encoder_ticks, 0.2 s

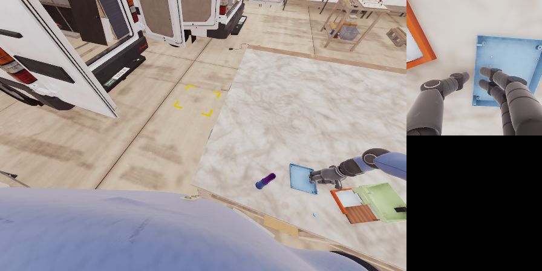R joints 81 66 -122 96 -49 -8 23, 610 -577 32, 1 0 -100, -9 100 0, 19, tips 0 -22 177, 15 20 178, -15 20 178. Torso joints 889. Base. Head 21 57. Camera 121 16 932, 51 21 -84, 37 -93 -1
2967,2796,657,3136,1486,1959,2309,19,0,-22,177,15,20,178,-15,20,178,889,0,0,2048,2293,2692

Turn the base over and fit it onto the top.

2958,2793,657,3130,1494,1958,2306,19,0,-21,177,15,20,178,-15,20,178,889,0,0,2048,2293,2692
